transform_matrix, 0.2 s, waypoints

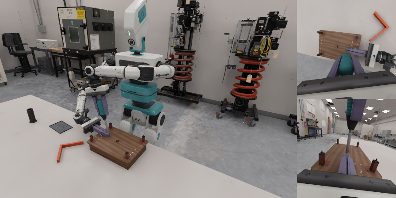R 454 30 78, 3 99 -12, 100 -3 0, 2. L 451 7 216, 2 24 -97, 25 -94 -23, 37. Base. Camera 1070 628 687, -81 -42 -40, -48 88 4
right matrix: 0.001 1.000 0.027 0.454 0.117 -0.027 0.993 0.030 0.993 0.002 -0.117 0.078; gripper: 0.002
left matrix: 0.967 0.255 0.020 0.451 0.243 -0.939 0.242 0.007 0.081 -0.229 -0.970 0.216; gripper: 0.037
base: 0.000 0.000 0.000

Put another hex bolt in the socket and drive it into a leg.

right matrix: 0.011 0.999 0.031 0.454 0.154 -0.033 0.987 0.030 0.988 -0.006 -0.155 0.067; gripper: 0.003
left matrix: 0.967 0.254 0.018 0.452 0.243 -0.940 0.238 0.010 0.077 -0.225 -0.971 0.209; gripper: 0.000
